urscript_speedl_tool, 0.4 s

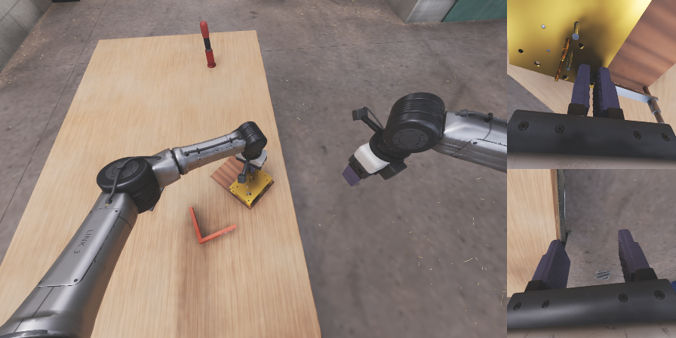R 261 425 217, 0 100 0, 90 0 43, 60. L -7 647 355, -1 100 0, -89 -1 46, 9. Base. Head 2 62. Camera 706, 0 88 47, 100 0 0

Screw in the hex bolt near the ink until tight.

speedl(in_tool([0.000, 0.000, 0.000, 0.00, 0.00, 0.00]), a=5) # right
rq_move(93) # right
speedl(in_tool([0.000, -0.001, 0.001, 0.00, -0.01, 1.97]), a=5) # left
rq_move(235) # left
set_base([0.000, 0.000, 0.000])
set_head([0.00, 0.00])
